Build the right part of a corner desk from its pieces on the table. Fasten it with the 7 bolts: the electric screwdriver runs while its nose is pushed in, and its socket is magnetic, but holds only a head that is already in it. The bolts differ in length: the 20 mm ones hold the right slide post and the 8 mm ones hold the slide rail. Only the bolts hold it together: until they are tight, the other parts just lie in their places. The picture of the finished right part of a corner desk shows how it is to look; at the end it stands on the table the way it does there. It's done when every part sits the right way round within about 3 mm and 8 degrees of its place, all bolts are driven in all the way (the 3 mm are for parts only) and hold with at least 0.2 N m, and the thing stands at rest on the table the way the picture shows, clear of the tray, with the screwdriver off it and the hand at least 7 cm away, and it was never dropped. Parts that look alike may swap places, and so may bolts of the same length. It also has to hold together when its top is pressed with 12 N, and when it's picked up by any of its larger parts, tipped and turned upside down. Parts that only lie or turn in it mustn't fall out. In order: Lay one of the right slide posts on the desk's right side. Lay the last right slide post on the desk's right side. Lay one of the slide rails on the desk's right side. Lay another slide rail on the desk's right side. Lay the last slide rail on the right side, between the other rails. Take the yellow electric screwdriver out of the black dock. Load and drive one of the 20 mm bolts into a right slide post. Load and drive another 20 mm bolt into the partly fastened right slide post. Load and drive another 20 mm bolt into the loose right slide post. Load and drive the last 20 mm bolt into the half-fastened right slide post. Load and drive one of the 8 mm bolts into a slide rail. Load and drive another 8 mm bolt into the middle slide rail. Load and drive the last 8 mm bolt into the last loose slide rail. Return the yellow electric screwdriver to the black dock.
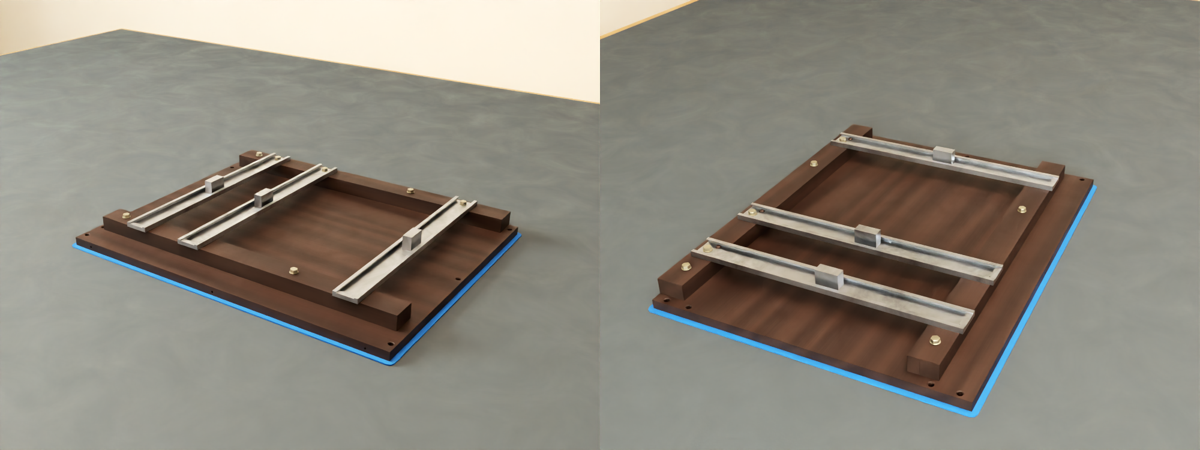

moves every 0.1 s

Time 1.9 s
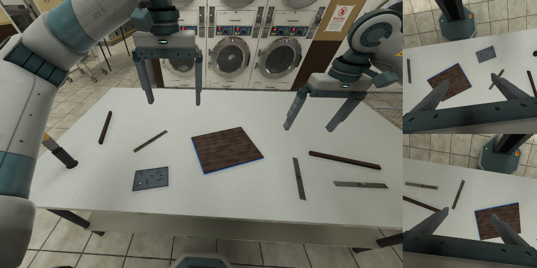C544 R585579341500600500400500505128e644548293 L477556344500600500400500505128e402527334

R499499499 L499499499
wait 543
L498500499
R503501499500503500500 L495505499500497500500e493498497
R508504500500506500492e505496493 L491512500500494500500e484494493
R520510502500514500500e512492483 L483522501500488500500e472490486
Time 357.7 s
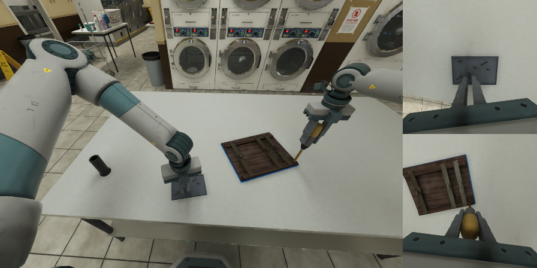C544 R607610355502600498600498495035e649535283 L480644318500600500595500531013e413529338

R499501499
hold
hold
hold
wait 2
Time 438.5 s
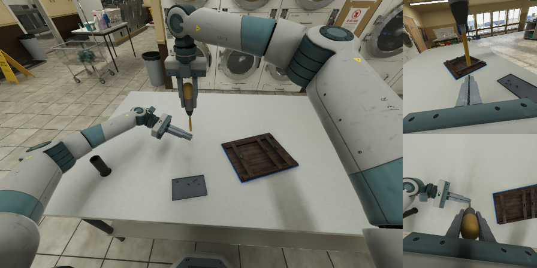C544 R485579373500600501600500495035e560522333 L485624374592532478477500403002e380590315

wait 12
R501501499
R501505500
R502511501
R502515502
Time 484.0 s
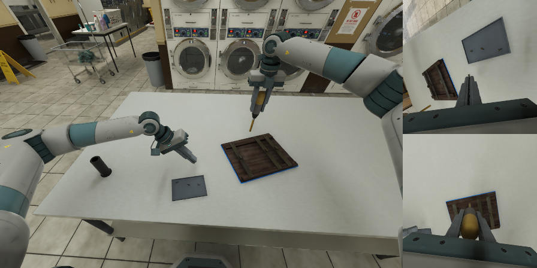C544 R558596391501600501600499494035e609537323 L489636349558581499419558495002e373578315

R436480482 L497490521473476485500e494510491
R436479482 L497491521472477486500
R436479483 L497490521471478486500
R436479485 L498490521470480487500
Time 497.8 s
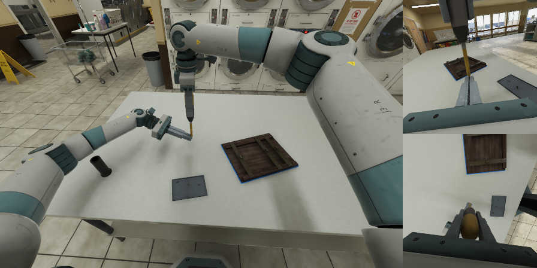C544 R485588374500600500506499400035e560524333 L486625374593530478477500403002e381592315

hold
hold
L501498498500500500514
L501498498500500500508
hold
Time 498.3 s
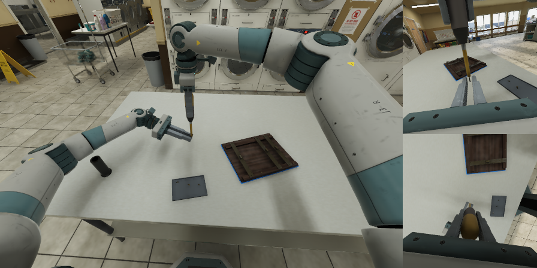C544 R485588374500600500506500400035e560524333 L486625374593530478477500403009e381592315

hold
L500499499
hold
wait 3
R501496498 L499498499
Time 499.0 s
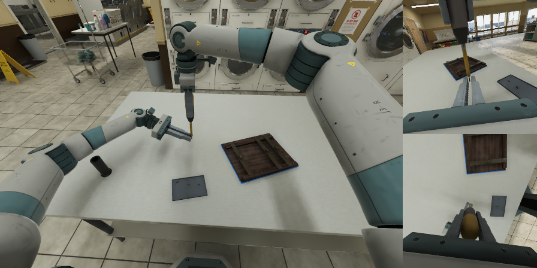C544 R485588374500600500506500400035e560524333 L485625374593530478477500403010e381592315

R501495497 L496497499
R504493498500499500500 L491497497501500502500e495492500
R509492499500496500500 L488498492503501506500
R519493501500489500500 L489502483507502513500
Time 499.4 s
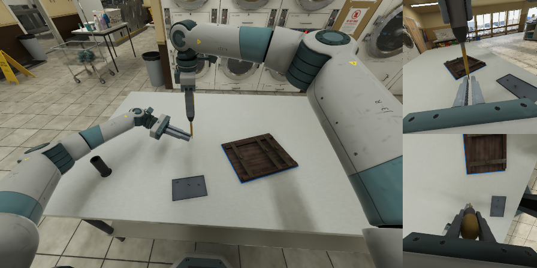C544 R486587374500600500507500400035e561524333 L483625373592532479477500403010e379590314

R530496503500482500500 L492506473510503519500
R543502505500474500500 L497511464514504526500
R552506508500469500500 L500514456516505530505
R557510508500465500500 L502516452517507533500
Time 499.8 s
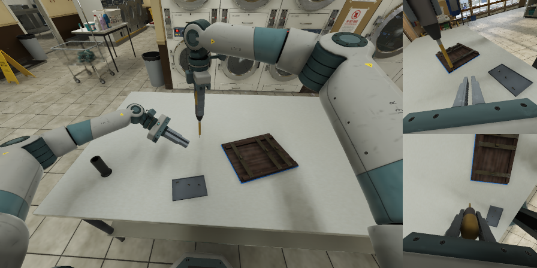C544 R497588376500600500531500405035e571525333 L481628364581556481473507404013e371580313

R558510507500464500500 L501517450516508535500
R559512507500463500500 L500517451515509535500
R560512508500463500500 L499517453515509535500
R561513509500462500500 L498516454514510536500
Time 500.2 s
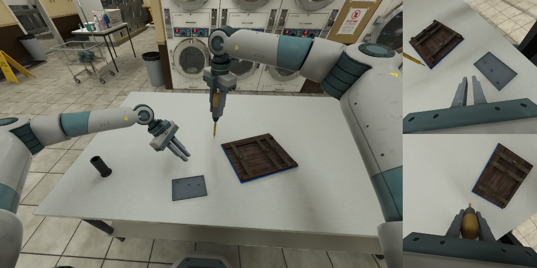C544 R515592379500600500566500424035e586530331 L482634348552584487461510409015e372567317

R562514509500462500500 L498516455513510536500
R562514509500462500500 L499516457511510534500e558474540
R562513509500463500500e538514487 L499516461510509531500
R559514508500464500500 L499517469508507525500e557489530
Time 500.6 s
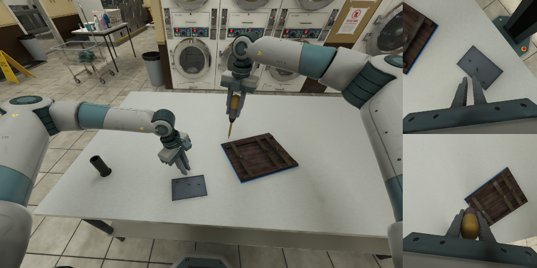C544 R534596382500600500591500458035e599534327 L481639334517598495448505414015e387557329

R554515507501467500500 L499516477506505518500
R543517505501473500500 L499515485503503511500
R531516504500480499500 L499512492
R517513503500487499500
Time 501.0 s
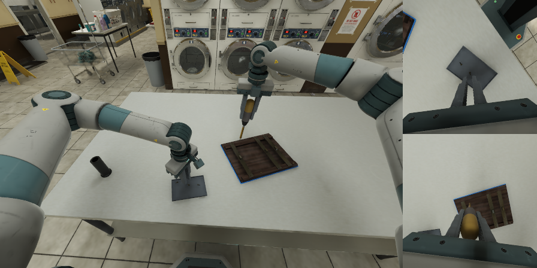C544 R549603385500600500599500488035e608539323 L480645329500600500444500417015e398558334

R508509501 L499503498
R502505500
R501501499
hold
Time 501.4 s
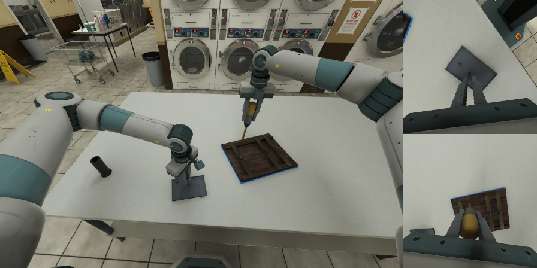C544 R552606385500600500600500494035e610540323 L481646329500600500444500417015e398559334

hold
hold
hold
hold
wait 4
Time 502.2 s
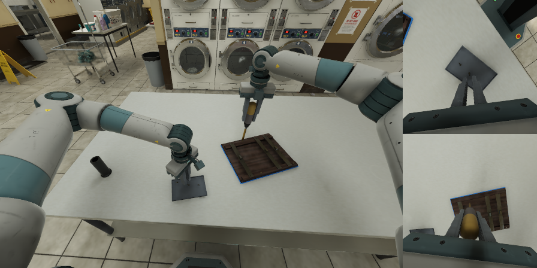C544 R552606386500600500600500494035e610541323 L481646329500600500444500417015e398559334

hold
hold
hold
hold
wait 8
